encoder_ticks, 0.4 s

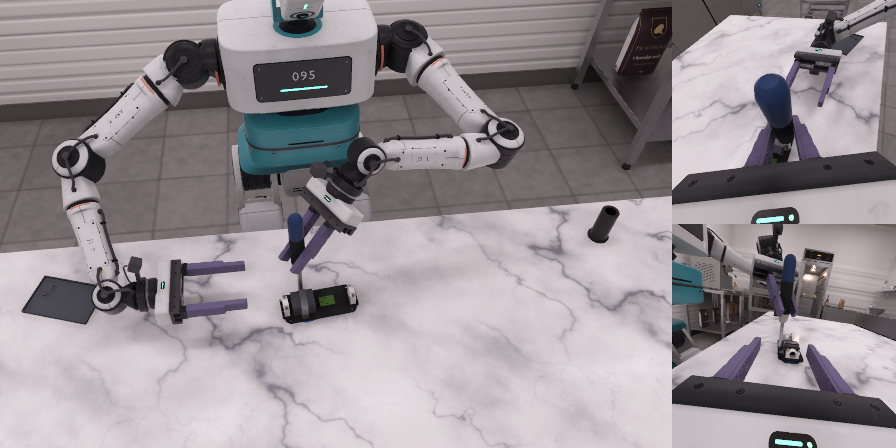R joints 45 57 -69 73 -13 75 -115, 454 -180 836, 1 100 -4, 100 -1 0, 85. L joints 72 31 -77 118 59 -58 25, 453 -71 893, 35 -63 -69, -88 -47 -3, 30. Torso joints 277. Base. Camera 1164 -101 1821, -65 11 -76, 16 99 0
2557,2695,1259,2873,1899,2903,741,85,2872,2402,1172,3393,2717,1386,2337,30,277,0,0,2048

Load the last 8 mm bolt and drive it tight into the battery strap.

2557,2695,1259,2873,1899,2903,741,85,2869,2401,1171,3389,2714,1390,2334,0,277,0,0,2048
